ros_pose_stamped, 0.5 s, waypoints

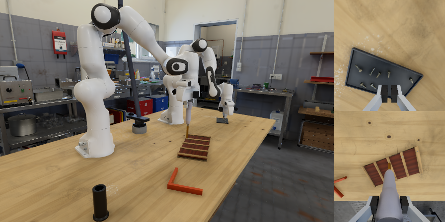R 382 -4 246, 1 0 -100, 0 100 0, 34. L 367 649 44, 0 0 -100, 72 -70 0, 5. Camera 904 -931 464, -57 79 -23, 81 59 2
right_pose: {position: {x: 0.3818, y: -0.0039, z: 0.2456}, orientation: {x: 0.001, y: 1.000, z: 0.001, w: 0.004}}
right_gripper: {position: 0.0345}
left_pose: {position: {x: 0.3674, y: 0.6488, z: 0.0435}, orientation: {x: 0.921, y: 0.390, z: -0.001, w: 0.001}}
left_gripper: {position: 0.0055}

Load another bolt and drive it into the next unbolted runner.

right_pose: {position: {x: 0.3819, y: -0.0028, z: 0.2465}, orientation: {x: 0.001, y: 1.000, z: 0.001, w: 0.003}}
right_gripper: {position: 0.0245}
left_pose: {position: {x: 0.3656, y: 0.6495, z: 0.0351}, orientation: {x: 0.922, y: 0.386, z: 0.001, w: 0.001}}
left_gripper: {position: 0.0077}
